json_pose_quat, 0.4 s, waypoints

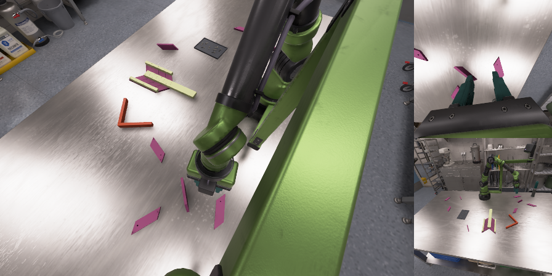R 30 408 878, -4 16 -99, -97 -24 -1, 42. Camera 11 450 1282, 21 -34 -92, -85 -52 0
{"arm": {"position": [0.030, 0.408, 0.878], "rotation": [0.054, -0.786, 0.612, 0.065], "gripper": 0.042}}

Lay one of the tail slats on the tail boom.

{"arm": {"position": [-0.031, 0.445, 0.807], "rotation": [0.004, -0.841, 0.542, 0.002]}}
